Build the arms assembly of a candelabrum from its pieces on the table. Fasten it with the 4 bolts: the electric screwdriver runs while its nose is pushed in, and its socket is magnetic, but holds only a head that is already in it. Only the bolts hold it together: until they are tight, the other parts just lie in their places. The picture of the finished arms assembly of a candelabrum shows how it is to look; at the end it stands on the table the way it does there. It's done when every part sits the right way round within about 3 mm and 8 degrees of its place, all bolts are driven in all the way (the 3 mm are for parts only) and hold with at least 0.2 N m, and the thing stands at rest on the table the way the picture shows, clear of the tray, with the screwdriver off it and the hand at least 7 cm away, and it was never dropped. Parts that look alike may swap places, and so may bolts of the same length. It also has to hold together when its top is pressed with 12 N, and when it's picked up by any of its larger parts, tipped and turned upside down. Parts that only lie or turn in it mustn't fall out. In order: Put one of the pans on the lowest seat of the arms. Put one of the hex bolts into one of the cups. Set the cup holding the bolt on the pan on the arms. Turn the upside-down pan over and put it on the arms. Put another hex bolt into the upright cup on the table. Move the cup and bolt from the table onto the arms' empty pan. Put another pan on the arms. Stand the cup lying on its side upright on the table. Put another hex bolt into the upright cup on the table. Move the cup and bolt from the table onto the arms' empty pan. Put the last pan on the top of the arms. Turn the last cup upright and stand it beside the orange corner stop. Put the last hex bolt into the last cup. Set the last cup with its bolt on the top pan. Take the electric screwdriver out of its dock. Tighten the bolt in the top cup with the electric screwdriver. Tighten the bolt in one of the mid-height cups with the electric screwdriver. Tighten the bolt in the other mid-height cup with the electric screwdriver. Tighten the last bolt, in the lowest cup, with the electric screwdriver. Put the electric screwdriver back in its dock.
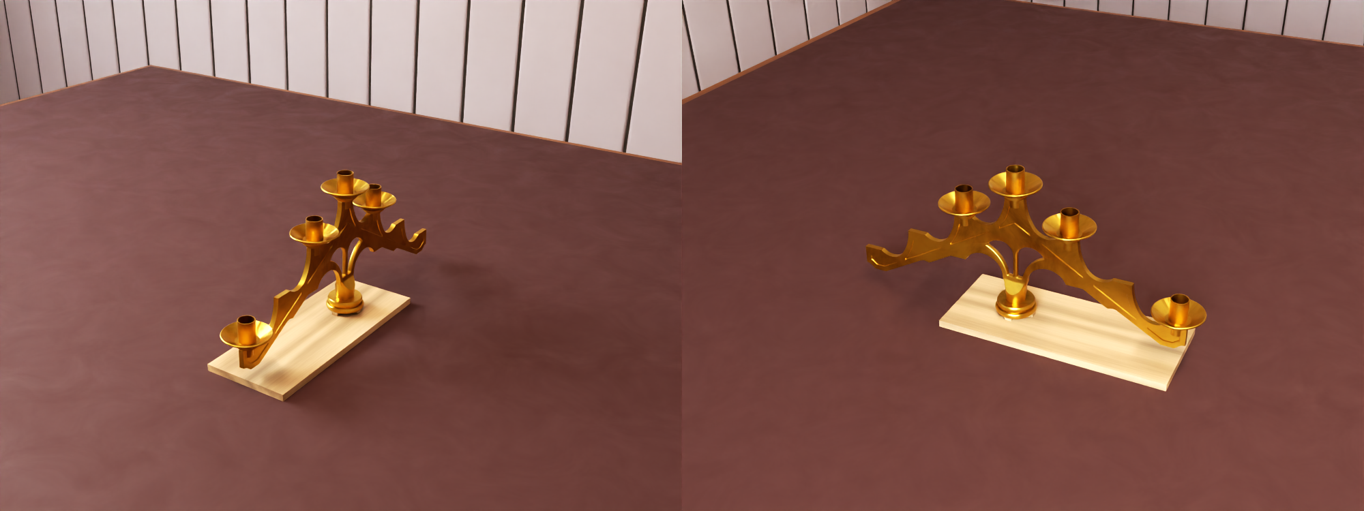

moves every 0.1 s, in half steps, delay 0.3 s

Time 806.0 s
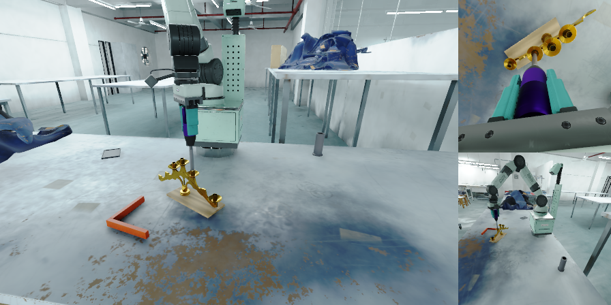C521 R474542400500600500450500587036e456431461

hold
hold
R500508500
hold
hold
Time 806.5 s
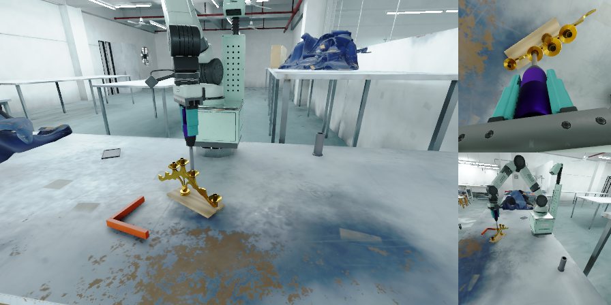C521 R474542400500600500450500587036e456431461

hold
hold
hold
R500508500
hold
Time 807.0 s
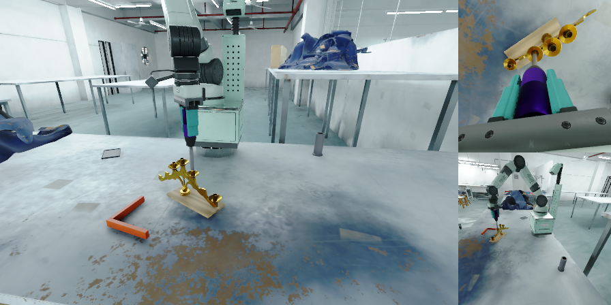C521 R474542400500600500450500587036e456432461

hold
hold
hold
hold
hold
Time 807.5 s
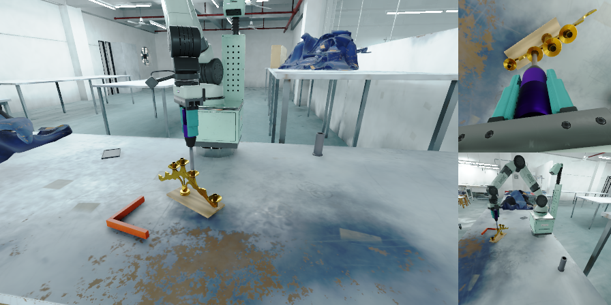C521 R474543400500600500450500587036e456432460

hold
hold
hold
hold
hold
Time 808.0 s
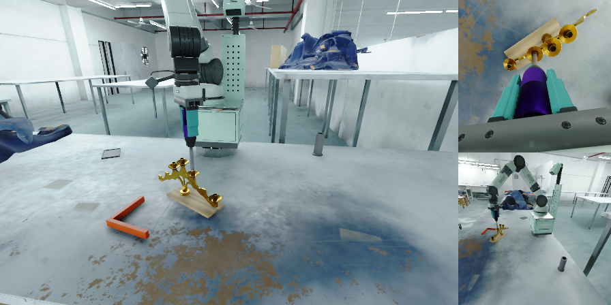C521 R474543400500600500450500587036e456432460

R500508500
R499508502
hold
hold
hold
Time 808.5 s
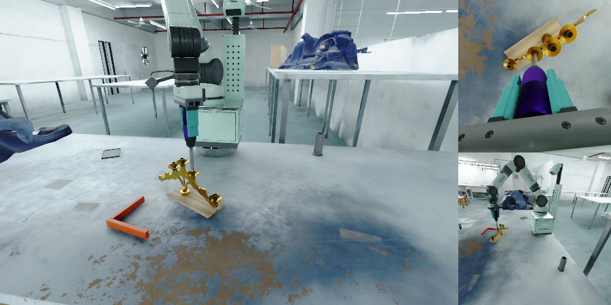C521 R474543400500600500450500587036e456432460

R500508500
hold
hold
hold
hold
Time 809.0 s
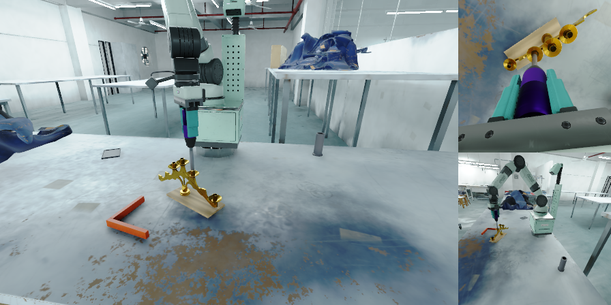C521 R474543400500600500450500587036e456432460

R500508500
hold
hold
hold
R499508502
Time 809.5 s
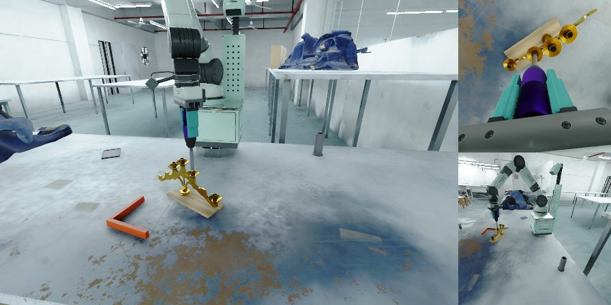C521 R474543400500600500450500587036e456432460

hold
hold
hold
hold
hold
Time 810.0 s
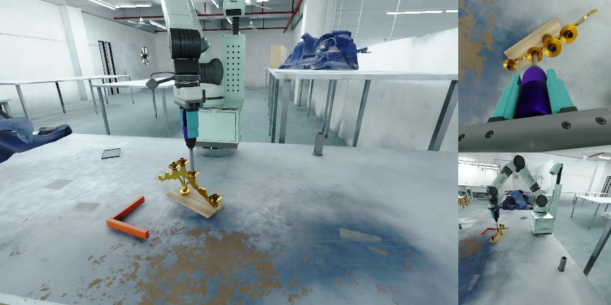C521 R474544400500600500450500587036e456432460

R500508500
hold
hold
hold
hold
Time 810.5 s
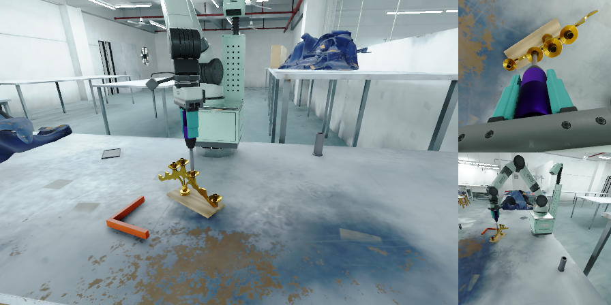C521 R474544400500600500450500587036e456432460

hold
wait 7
R499508502
hold
hold
hold
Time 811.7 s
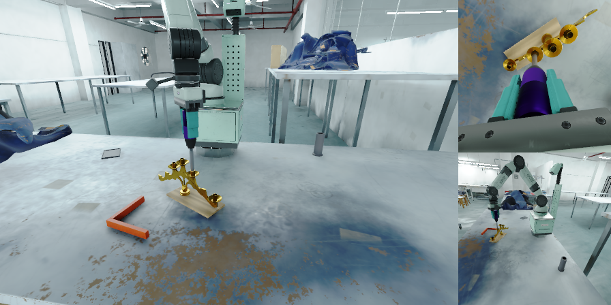C521 R474544400500600500450500587036e456432460

hold
hold
hold
hold
hold
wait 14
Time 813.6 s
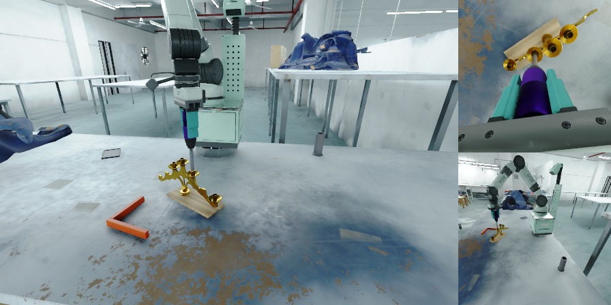C521 R474544400500600500450500587036e456432460

hold
hold
hold
hold
hold
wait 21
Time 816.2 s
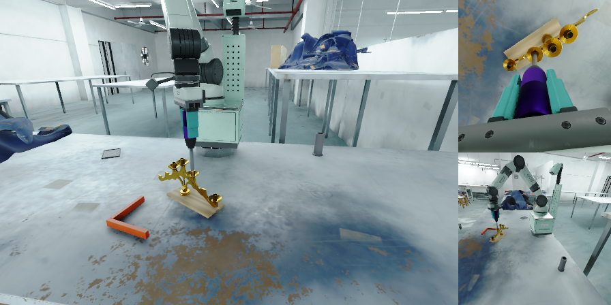C521 R474544400500600500450500587036e456432460

hold
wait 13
R500508500500498500500
R501508498500492500500
R498494499498488499500
R496462498
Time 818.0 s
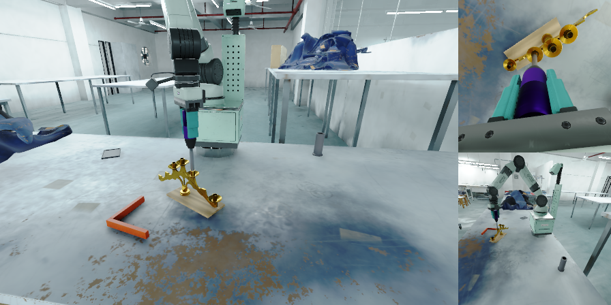C521 R474544400500600500450500587036e456432460

R496450498
R496466498
R498490499
R500498500
hold
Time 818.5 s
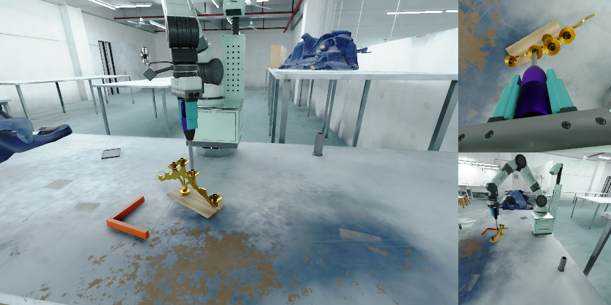C521 R474536400500600499446501584036e456429464

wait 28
R500490500
R502478501
R512476495
R526484484
R539498471
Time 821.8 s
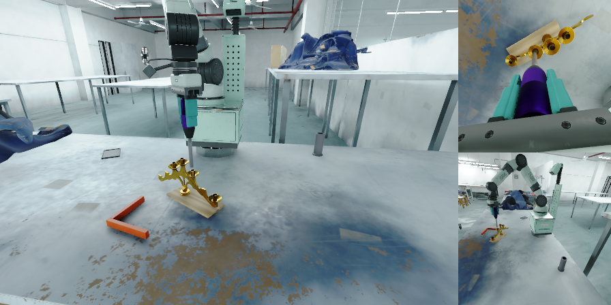C521 R474534400500600499445501584036e456428465

R548512462
R551524461
R545528464
R538526470
R529522474
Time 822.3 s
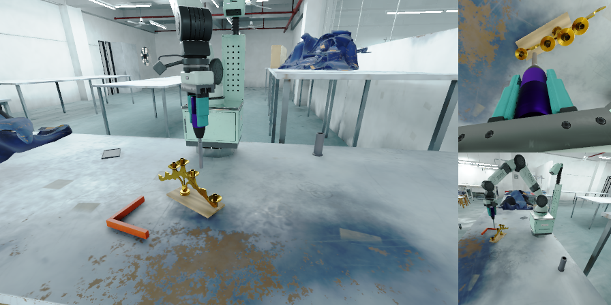C521 R484536392500600500445500584036e460433457

R518516482
R511512492
R504508496
R503504499
hold
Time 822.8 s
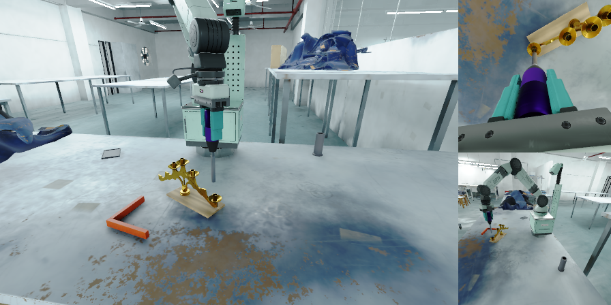C521 R491542386500600499446501584036e464439450

hold
R500498500
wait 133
R500506500
R499516502
R499524502
R500530500
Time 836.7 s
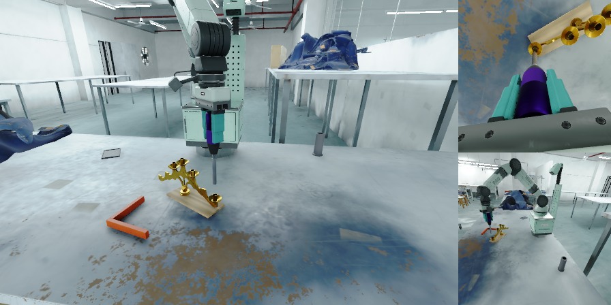C521 R492543386500600499446501584036e464440449

R500526500
R499518502
R500510500
R500506500
R500502500
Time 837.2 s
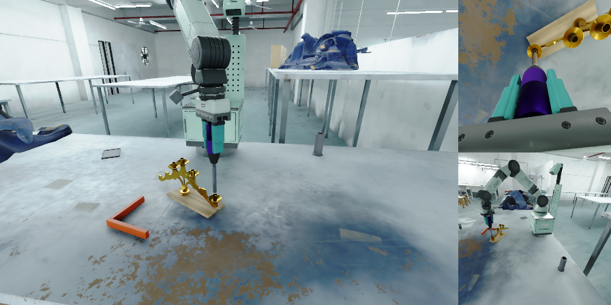C521 R491550386500600499445501584036e464442446

hold
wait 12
R500500500
hold
R500502500
R498502499
